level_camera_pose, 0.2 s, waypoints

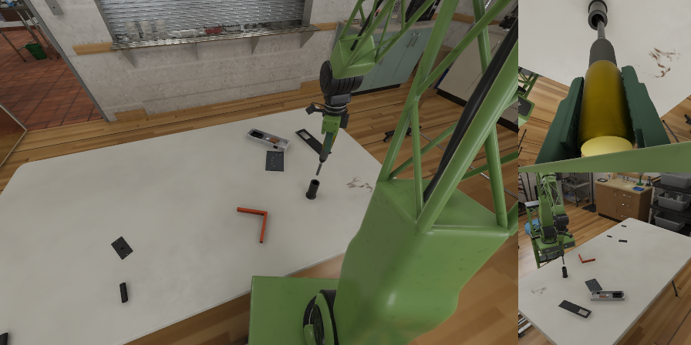R 247 456 534, 12 99 -5, 41 -1 91, 34. Base. Head 2 48. Camera 747, 0 74 67, 100 0 0
R562614384512599495541499591034 B500500500 E500500

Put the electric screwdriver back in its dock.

R562613382512599495538500592000
